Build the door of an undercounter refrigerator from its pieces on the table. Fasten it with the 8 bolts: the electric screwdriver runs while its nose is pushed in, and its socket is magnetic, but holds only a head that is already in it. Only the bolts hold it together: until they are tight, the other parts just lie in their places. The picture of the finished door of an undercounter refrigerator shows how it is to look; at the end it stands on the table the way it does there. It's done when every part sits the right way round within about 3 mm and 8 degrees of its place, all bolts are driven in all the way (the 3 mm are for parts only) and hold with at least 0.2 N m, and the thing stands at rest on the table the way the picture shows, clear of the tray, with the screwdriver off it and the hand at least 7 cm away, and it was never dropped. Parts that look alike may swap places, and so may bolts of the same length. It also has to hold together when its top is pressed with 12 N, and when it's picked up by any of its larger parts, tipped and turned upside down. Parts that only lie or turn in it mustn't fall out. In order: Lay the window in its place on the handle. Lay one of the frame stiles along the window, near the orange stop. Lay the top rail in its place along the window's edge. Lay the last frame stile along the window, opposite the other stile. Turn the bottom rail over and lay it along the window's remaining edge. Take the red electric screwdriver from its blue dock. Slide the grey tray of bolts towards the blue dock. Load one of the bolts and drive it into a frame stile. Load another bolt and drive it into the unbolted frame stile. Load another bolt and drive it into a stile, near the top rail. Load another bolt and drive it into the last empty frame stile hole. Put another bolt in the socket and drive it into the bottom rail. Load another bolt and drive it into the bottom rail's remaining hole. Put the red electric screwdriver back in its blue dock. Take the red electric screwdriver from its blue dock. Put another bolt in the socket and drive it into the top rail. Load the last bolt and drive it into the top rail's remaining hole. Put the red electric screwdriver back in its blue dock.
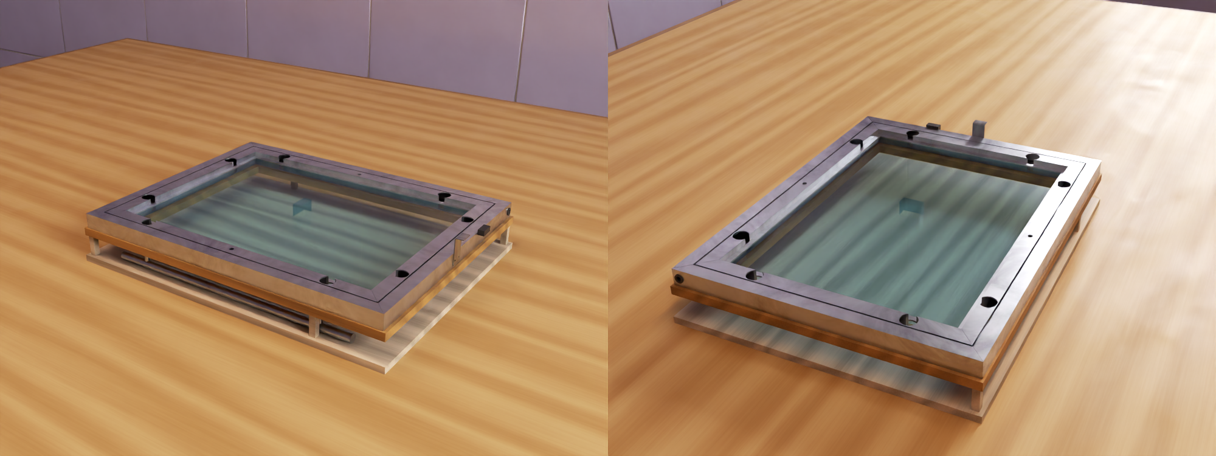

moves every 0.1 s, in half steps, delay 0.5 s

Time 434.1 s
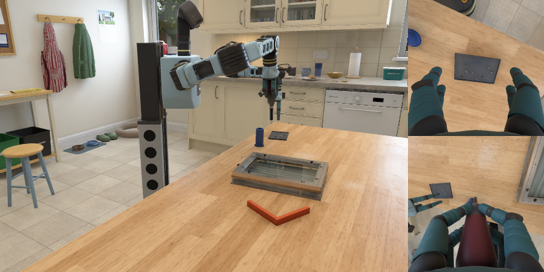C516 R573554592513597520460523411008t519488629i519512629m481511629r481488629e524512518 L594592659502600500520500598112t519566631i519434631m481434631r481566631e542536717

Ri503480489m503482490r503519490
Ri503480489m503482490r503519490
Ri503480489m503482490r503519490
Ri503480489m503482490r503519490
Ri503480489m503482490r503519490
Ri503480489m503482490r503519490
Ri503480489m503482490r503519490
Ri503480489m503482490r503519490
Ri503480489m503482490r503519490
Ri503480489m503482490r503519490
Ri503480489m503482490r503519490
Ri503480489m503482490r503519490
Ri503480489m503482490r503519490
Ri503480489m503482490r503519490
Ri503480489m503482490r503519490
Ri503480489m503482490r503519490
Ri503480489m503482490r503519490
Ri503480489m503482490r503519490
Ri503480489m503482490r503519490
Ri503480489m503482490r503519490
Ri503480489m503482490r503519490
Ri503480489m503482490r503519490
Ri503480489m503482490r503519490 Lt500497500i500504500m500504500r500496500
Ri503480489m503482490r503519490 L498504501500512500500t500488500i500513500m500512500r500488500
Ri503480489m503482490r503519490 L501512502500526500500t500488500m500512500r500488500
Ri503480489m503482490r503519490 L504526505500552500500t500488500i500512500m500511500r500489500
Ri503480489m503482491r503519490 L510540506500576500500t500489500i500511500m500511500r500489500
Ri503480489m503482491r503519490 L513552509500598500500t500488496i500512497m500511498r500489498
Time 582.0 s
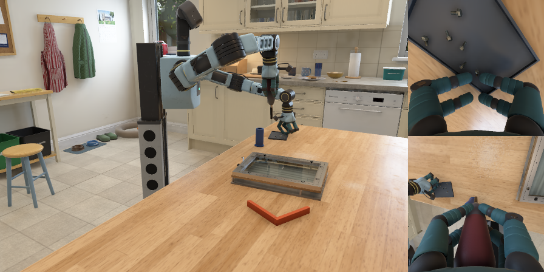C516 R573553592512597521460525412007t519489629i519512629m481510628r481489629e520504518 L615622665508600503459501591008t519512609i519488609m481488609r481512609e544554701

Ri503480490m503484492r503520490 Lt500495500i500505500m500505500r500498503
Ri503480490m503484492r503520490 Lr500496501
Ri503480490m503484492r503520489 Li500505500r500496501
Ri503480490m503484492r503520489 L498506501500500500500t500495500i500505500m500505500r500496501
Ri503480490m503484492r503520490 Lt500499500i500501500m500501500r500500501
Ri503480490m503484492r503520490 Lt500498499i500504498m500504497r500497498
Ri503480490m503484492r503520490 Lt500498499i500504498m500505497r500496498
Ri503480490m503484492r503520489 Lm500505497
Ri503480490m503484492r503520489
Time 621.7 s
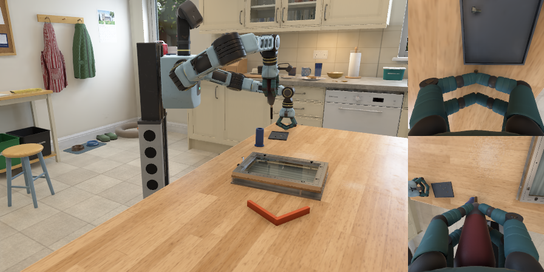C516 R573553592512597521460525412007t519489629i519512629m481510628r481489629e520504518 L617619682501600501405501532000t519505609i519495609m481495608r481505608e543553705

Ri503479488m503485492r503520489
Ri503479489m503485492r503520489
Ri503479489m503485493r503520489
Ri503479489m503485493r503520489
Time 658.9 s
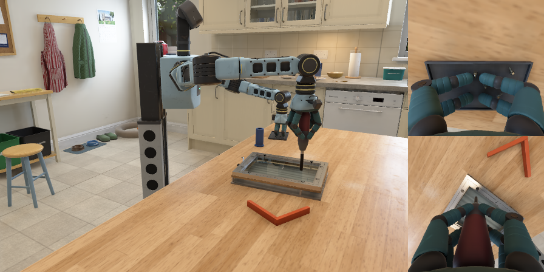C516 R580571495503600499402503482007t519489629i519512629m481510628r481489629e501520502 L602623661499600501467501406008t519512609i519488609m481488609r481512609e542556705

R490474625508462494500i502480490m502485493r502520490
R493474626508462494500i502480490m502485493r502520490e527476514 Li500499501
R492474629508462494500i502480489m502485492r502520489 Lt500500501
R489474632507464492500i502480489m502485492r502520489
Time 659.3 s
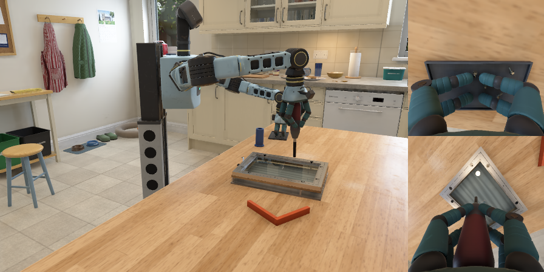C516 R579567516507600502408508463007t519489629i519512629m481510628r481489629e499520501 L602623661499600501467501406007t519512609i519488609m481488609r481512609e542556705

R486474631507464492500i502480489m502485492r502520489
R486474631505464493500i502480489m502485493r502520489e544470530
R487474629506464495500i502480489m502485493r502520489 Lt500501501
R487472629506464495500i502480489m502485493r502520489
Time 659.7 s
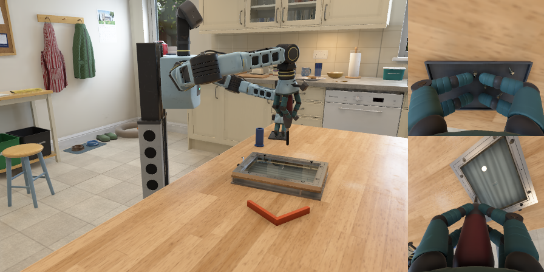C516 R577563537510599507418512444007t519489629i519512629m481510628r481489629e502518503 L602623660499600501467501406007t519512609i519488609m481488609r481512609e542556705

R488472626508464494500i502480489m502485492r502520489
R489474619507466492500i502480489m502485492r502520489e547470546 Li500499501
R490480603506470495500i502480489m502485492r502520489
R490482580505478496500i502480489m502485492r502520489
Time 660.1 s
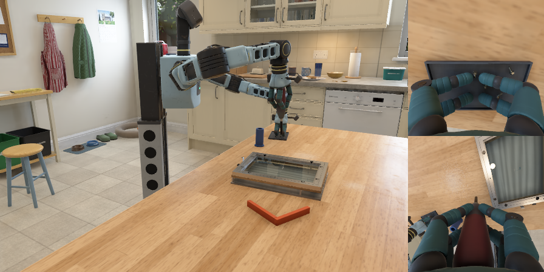C516 R576559559512598513432518428007t519489629i519512629m481510628r481489629e508513506 L602623660499600501467501406007t519512609i519488609m481488609r481512609e542556705

R493488555505486497500i502480489m502485493r502520489
R497492530504492498500i502480489m502485493r502520489
R498494514i502480489m502485493r502520489
Ri502480489m502485492r502520489
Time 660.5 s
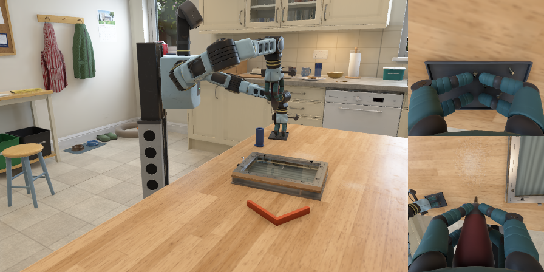C516 R574555580512598518449522417007t519489629i519512629m481510628r481489629e516508513 L602623661499600501467501406008t519512609i519488609m481488609r481512609e542556705

Ri502480489m502485492r502520489 Lt500501502i500499502
Ri502480489m502485492r502520489
R498498501i502480489m502485492r502520489
Ri502480489m502485492r502520489
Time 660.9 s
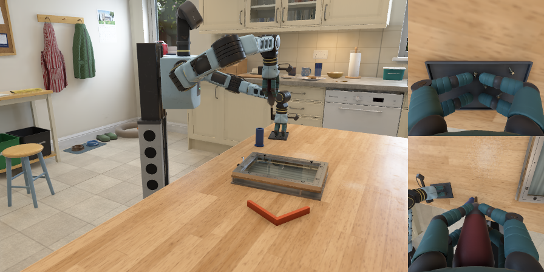C516 R573553591512597521459524412007t519489629i519512629m481510628r481489629e520506518 L602623661499600501467501406008t519512609i519488609m481488609r481512609e542556705

Ri502480489m502485492r502520489 Li500499501
Ri502480489m502485492r502520489
Ri502480489m502485492r502520489
Ri502480489m502485492r502520489 Lt500502501
Ri502480489m502485492r502520489
Ri502480489m502485492r502520489
Ri502480489m502485492r502520489
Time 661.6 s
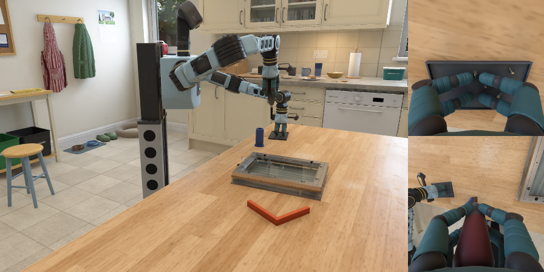C516 R573553592512597522459525412007t519489629i519512629m481510628r481489629e521506518 L602622661499600501467501406008t519512609i519488609m481488609r481512609e542556705

Ri502480489m502485492r502520489 Lt500501501i500499501
Ri502480489m502485492r502520489
Ri502480489m502485492r502520489
Ri502480489m502485492r502520489
Ri502480489m502485492r502520489
Ri502480489m502485492r502520489 Lt500495500i500504500m500505500r500495500
Ri502480489m502485492r502520489 Li500505500
Ri502480489m502485492r502520489 Lt500495500i500505500
Ri502480489m502485492r502520489 Lt500495500i500505500m500505500r500495500
Ri502480489m502485492r502520489 Lt500499499i500502499m500502499r500498499
Ri502480489m502485492r502520489 Lt500497497i500505496m500506496r500494496
Ri502480489m502485492r502520489 L498502501t500498498i500504497m500505497r500495497
Ri502480489m502485492r502520489 Li500503499m500504498r500496498
Ri502480489m502485492r502520489 Li500503499m500504498r500496498
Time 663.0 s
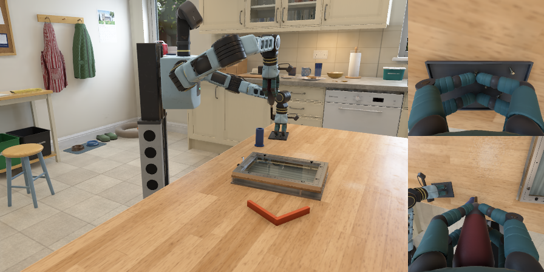C516 R573553592512597522459525412007t519489629i519512629m481510628r481489629e521506518 L602623661499600501467501406000t519507609i519492609m481492609r481508609e542557705

Ri502480489m502485492r502520489 Li500504498m500505497r500495497
Ri502480489m502485492r502520489 L498498501t500497499i500504497
Ri502480489m502485492r502520489 L496494502t500497498i500505496m500506496r500494496
Ri502480489m502485492r502520489 L496490502t500496498
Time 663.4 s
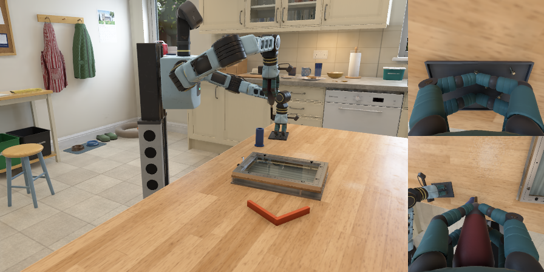C516 R573553592512597522459525412007t519489629i519512629m481510628r481489629e521506518 L602623661499600501467501406000t519505607i519495608m481494608r481506608e542557705

Ri502480489m502485492r502520489 L496488502t500496497i500506495m500507495r500493495
Ri502480489m502485492r502520489 L498486501i500507495m500508495r500492495
Ri502480489m502485492r502520489 L497488499t500495496i500508494m500508494r500492494
Ri502480489m503485492r502520489 L499492498m500509494r500491494
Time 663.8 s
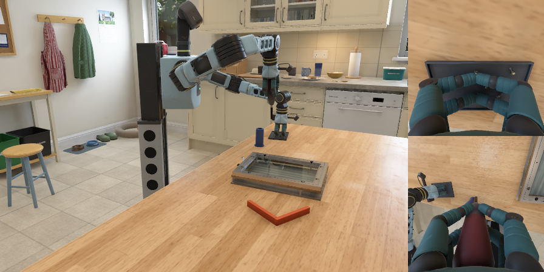C516 R573553592512597522459525412007t519489629i519512629m481510628r481489629e521506518 L602623661499600501467501406000t519505608i519495608m481494608r481506608e542557705

Ri502480489m503485492r502520489
Ri502480489m503485492r502520489
Ri502480489m503485492r502520489 L498498501
Ri502480489m503485492r502520489
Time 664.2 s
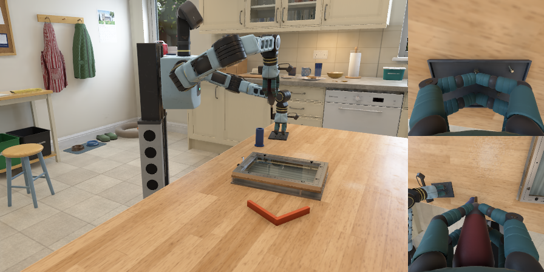C516 R573553592512597522459525412007t519489629i519512629m481510628r481489629e521506518 L602621661499600501467501406000t519505608i519495608m481494608r481505608e542556706

Ri502480489m503485492r502520489
Ri502480489m503485492r502520489
Ri502480489m503485492r502520489
Ri502480489m503485492r502520489
Ri502480489m503485492r502520489
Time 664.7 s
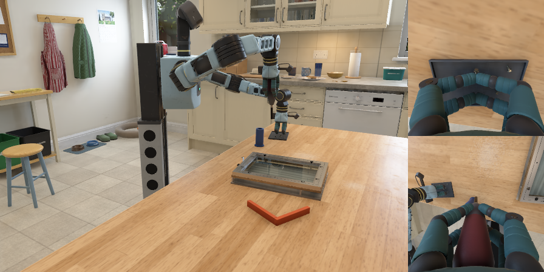C516 R573553592512597522459525412007t519489629i519512629m481510628r481489629e521506518 L602620661499600501467501406000t519505608i519495608m481495609r481505609e542556706

Ri502480489m503485492r502520489
Ri502480489m503485492r502520489
Ri502480489m503485492r502520489
Ri502480489m503485492r502520489
Ri502480489m503485492r502520489
Ri502480489m503485492r503520489
Ri502480489m503485492r503520489
Ri502480489m503485492r503520489
Ri502480489m503485492r503520489
Ri502480489m503485492r503520489
Ri502480489m503485492r503520489
Ri502480489m503485492r503520489
Ri502480489m503485492r503520489 L487498504
Ri502480489m503485492r503520489 L471498510
Ri502480489m503485492r503520489 L452498517
Ri502480489m503485492r503520489 L439498521
Ri502480489m503485492r503520489 L430500525
Ri502480489m503485492r503520489 L428498526
Ri503480489m503485492r503520489 L430500525e467496552
Ri503480489m503485492r503520489 L434500524
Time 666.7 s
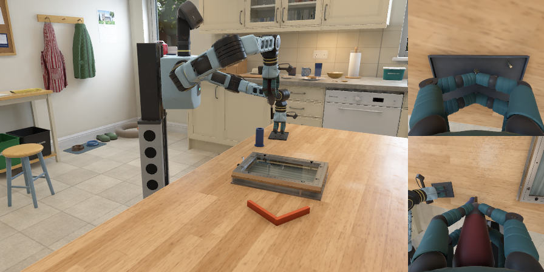C516 R573553592512597522459525412007t519489629i519512629m481510628r481489629e521506518 L600620661499600501467501406000t519505608i519495608m481495609r481505609e541556708

Ri503480489m503485492r503520489 L448508517
Ri503480489m503485492r503520489 L469516510
Ri503480489m503485492r503520489 L488516503
Ri503480489m503485492r503520489
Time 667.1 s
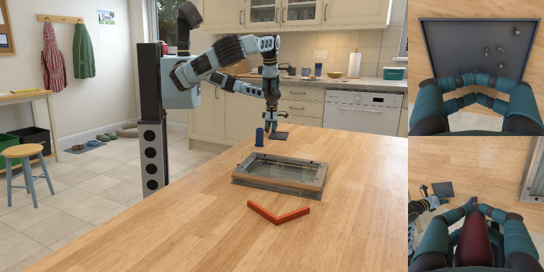C516 R573553592512597522459525412007t519489629i519512629m481510628r481489629e521506518 L589620665500600501467501406000t519505608i519495608m481495609r481505609e536557718

Ri503480489m503485492r503520489
Ri503480489m503485492r503520489 L497500499
Ri503480489m503485492r503520489
Ri503480489m503485492r503520489
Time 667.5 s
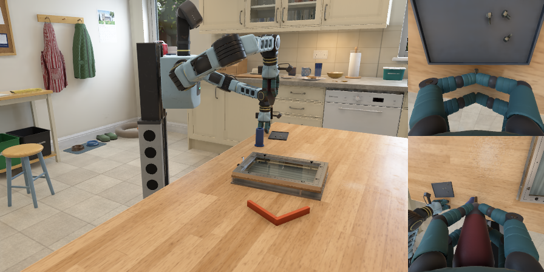C516 R573553592512597522459525412007t519489629i519512629m481510628r481489629e521505518 L581622668499600501467501406000t519505608i519495608m481495609r481505609e531557724

Ri503480489m503485492r503520489
Ri503480489m503485492r503520489
Ri503480489m503485492r503520489
Ri503480489m503485492r503520489
Ri503480489m503485492r503520489
Ri503480489m503485492r503520489
Ri503480489m503485492r503520489
Ri503480489m503485492r503520489
Ri503480489m503485492r503520489
Ri503480489m503485492r503520489
Ri503480489m503485492r503520489
Ri503480489m503485492r503520489
Ri503480489m503485492r503520489
Ri503480489m503485492r503520489
Ri503480489m503485492r503520489
Ri503480489m503485492r503520489
Ri503480489m503485492r503520489
Ri503480489m503485492r503520489
Ri503480489m503485492r503520489
Ri503480489m503485492r503520489
Ri503480489m503485492r503520489
Ri503480489m503485492r503520489
Ri503480489m503485492r503520489
Ri503480489m503485492r503520489
Ri503480489m503485492r503520489
Ri503480489m503485492r503520489 L502498499
Ri503480489m503485492r503520489 L504498500499500498500i500507495m500508494r500492494
Ri503480489m503485492r503520489 L506498499
Ri503480489m503485492r503520489 L506498499
Ri503480489m503485492r503520489 L505498497
Ri503480489m503485492r503520489 L505498497
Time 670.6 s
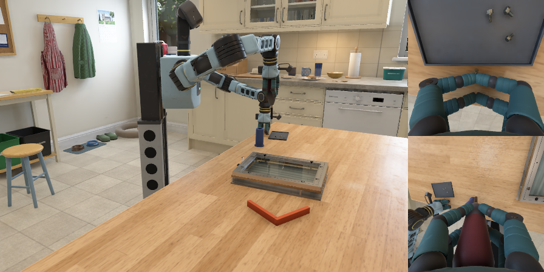C516 R573553592512597522459525412007t519489629i519512629m481510628r481489629e521505518 L581623668499600501467501406000t519505608i519495608m481495609r481505609e531557724

Ri503480489m503485492r503520489
Ri503480489m503485492r503520489 L504500498
Ri503480489m503485492r503520489
Ri503480489m503485492r503520489
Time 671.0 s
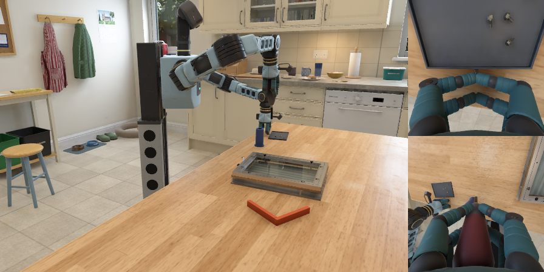C516 R573553592512597522459525412007t519489629i519512629m481510628r481489629e521505518 L582623668499600501467500406000t519505608i519495608m481495609r481505609e531557723

Ri503480489m503485492r503520489
Ri503480489m503485492r503520489
Ri503480489m503485492r503520489
Ri503480489m503485492r503520489
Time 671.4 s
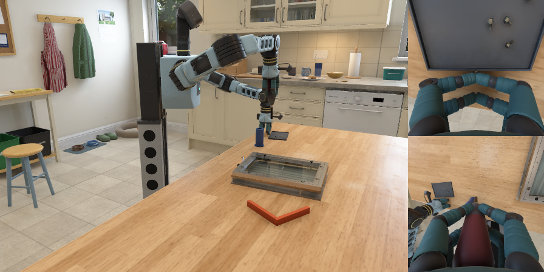C516 R573553592512597522459525412007t519489629i519512629m481510628r481489629e521505518 L583623667500600501467500406000t519505608i519495608m481495609r481505609e532557723

Ri503480489m503485492r503520489 Lt500494495i500509493m500510492r500490492
Ri503480489m503485492r503520489 Lt500491493i500513489m500514488r500486488
Ri503480489m503485492r503520489 Lt500491492i500513488m500514487r500486487
Ri503480489m503485492r503520489 L497496499i500514488m500514487r500486487
Ri503480489m503485492r503520489 L496494500
Ri503480489m503485492r503520489 L494488501
Ri503480489m503485492r503520489 L490484503
Ri503480489m503485492r503520489 L492482502
Ri503480489m503485492r503520489 L492484502
Ri503480489m503485492r503520489
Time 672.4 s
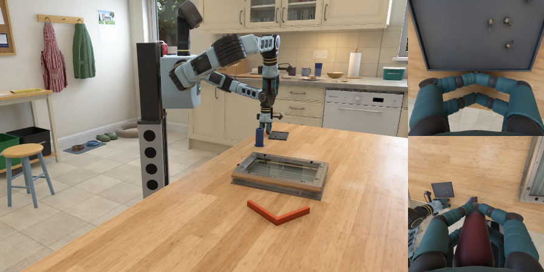C516 R573553592512597522459525412007t519489629i519512629m481510628r481489629e521505518 L583623667500600501467500406000t519505608i519495608m481495608r481505608e532557723

Ri503480489m503485492r503520489
Ri503480489m503485492r503520489
Ri503480489m503485492r503520489
Ri503480489m503485492r503520489
